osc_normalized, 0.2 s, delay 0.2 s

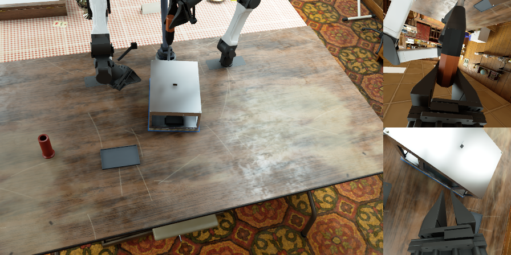R 252 -190 926, 13 60 -79, 81 40 43, 16. L 181 -47 1128, 30 -89 -34, 95 32 0, 34. Camera 1401 -410 2071, -58 25 -78, 29 95 9

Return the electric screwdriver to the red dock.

[-0.003, 0.013, 0.039, -0.047, -0.177, 0.127, 0.45, 0.000, 0.000, 0.000, 0.000, 0.000, 0.000, 0.40]
